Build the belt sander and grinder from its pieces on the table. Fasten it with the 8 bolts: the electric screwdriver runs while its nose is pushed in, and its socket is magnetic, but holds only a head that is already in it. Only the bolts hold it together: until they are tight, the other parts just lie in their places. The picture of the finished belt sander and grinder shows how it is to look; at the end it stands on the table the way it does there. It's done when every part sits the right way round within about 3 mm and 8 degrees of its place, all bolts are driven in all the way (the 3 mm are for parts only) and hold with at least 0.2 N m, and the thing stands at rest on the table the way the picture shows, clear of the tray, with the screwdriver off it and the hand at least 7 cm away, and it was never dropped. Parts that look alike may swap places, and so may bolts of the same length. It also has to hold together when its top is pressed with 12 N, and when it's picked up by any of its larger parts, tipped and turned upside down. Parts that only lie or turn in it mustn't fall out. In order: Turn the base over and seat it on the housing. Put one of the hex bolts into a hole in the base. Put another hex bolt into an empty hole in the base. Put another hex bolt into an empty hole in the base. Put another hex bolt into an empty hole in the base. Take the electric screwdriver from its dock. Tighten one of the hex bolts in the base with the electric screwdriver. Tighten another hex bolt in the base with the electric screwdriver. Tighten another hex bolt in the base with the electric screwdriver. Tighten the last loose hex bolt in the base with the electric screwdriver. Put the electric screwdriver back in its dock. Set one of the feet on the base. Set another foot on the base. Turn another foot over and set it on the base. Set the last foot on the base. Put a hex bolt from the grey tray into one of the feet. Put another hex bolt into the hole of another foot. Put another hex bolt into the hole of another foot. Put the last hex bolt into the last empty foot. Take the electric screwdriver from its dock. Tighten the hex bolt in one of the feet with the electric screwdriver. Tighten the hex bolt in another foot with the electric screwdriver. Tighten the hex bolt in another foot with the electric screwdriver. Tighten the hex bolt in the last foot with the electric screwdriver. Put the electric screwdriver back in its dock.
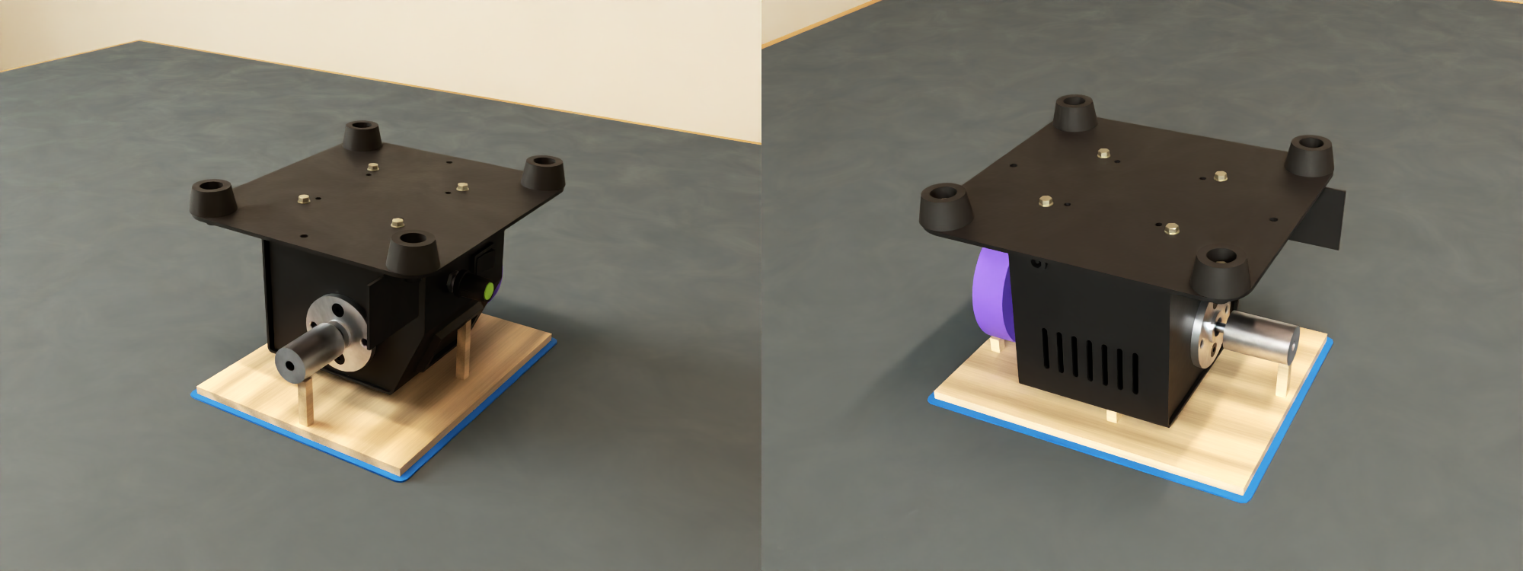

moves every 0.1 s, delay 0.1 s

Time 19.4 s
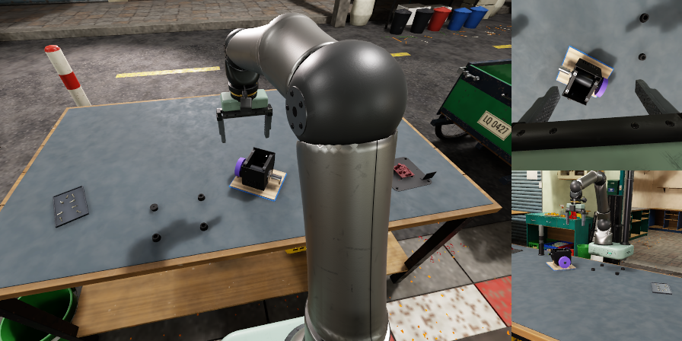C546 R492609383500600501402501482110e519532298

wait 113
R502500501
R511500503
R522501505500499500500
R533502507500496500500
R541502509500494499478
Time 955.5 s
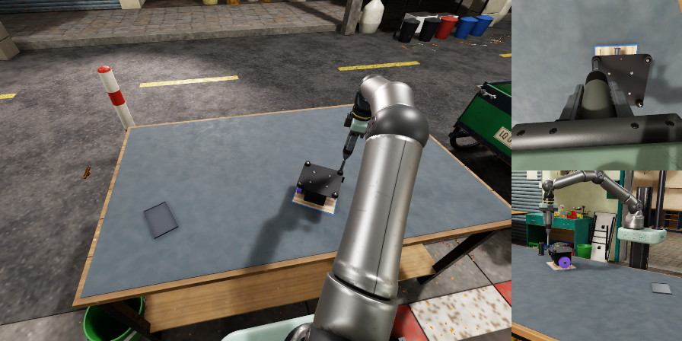C546 R588649423498600503467502406035e563570337

R500499500
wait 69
R500499500
R500500500
hold
R500500500
hold
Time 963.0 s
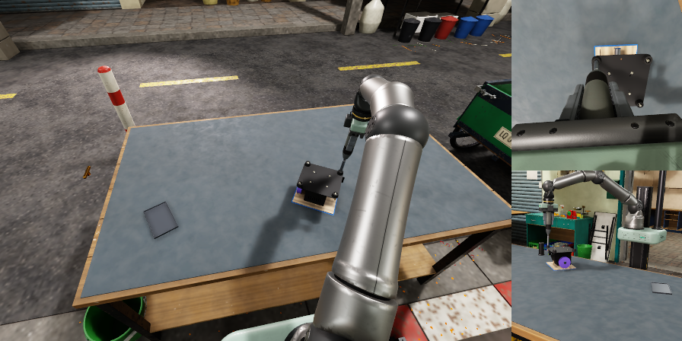C546 R588650423498600503467502406035e563571338

R500500500
R500500499
hold
hold
R500499500
hold
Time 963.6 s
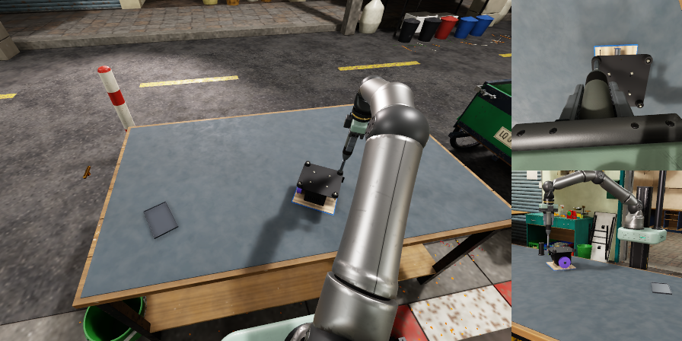C546 R588650423498600503467502406035e563570338

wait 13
R500500500
R500502500
R500504500
R500506500
hold
R500504500
R500505500
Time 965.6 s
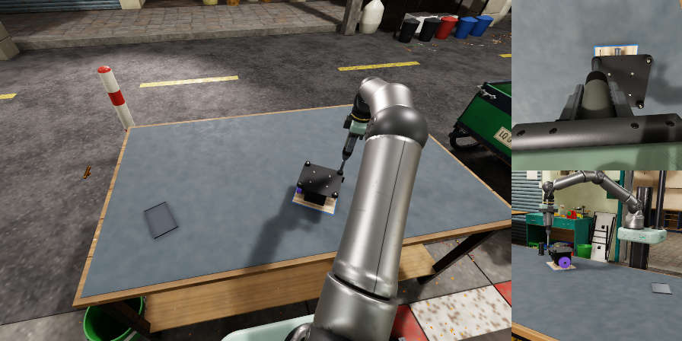C546 R588651423498600503467502406035e563571338

hold
R500505500
R500505500
R500506500
hold
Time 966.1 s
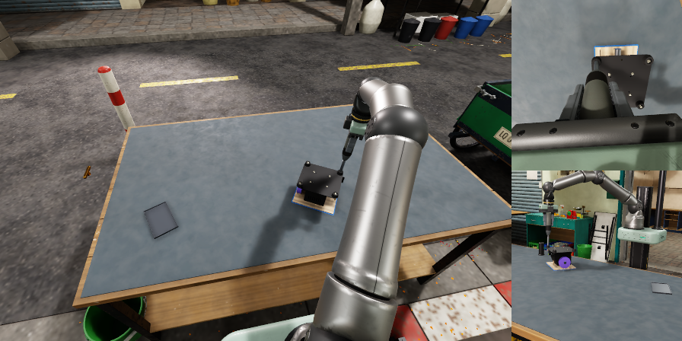C546 R588652423498600503467502406035e563571338

hold
hold
R500506500
hold
hold
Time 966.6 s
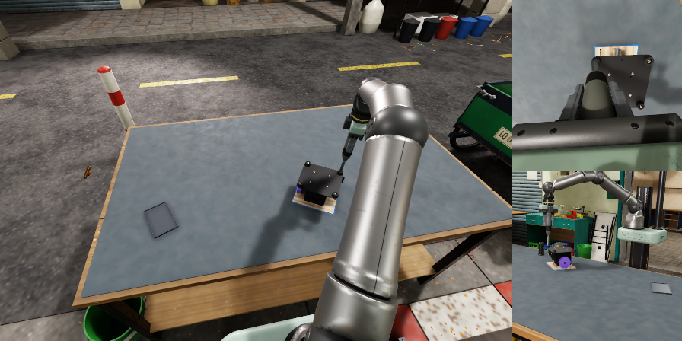C546 R588652423498600503467502406035e563571338

R500506500
hold
R500506500
hold
R500507500
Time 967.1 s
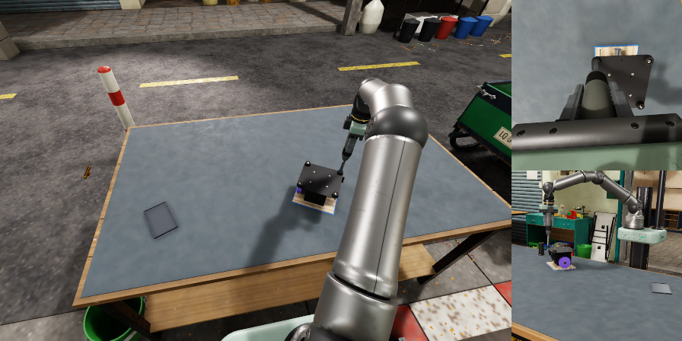C546 R588652423498600503467502406035e563571338

hold
R500506500
hold
R500506500
R500507500
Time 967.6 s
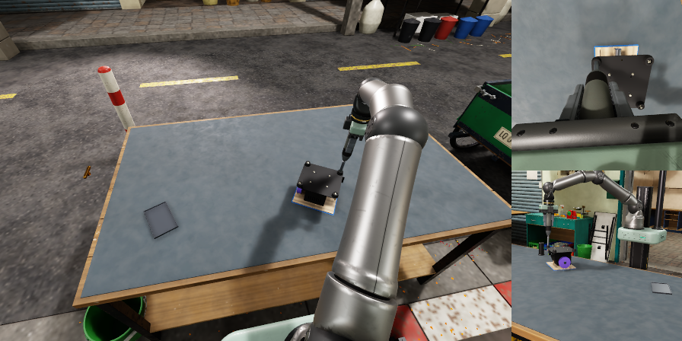C546 R588652423498600503467502406035e564571338

hold
hold
R500506500
hold
hold
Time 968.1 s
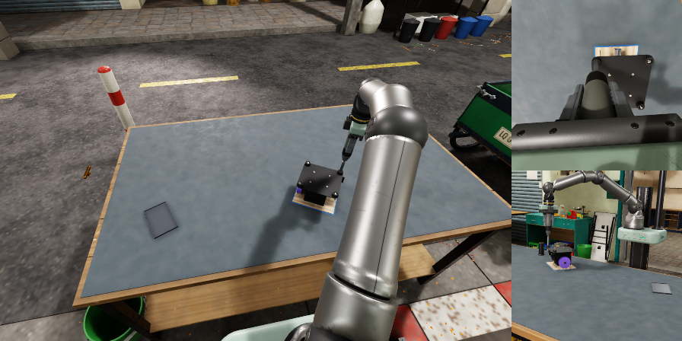C546 R588652423498600503467502406035e564571338

hold
hold
hold
hold
R500506500
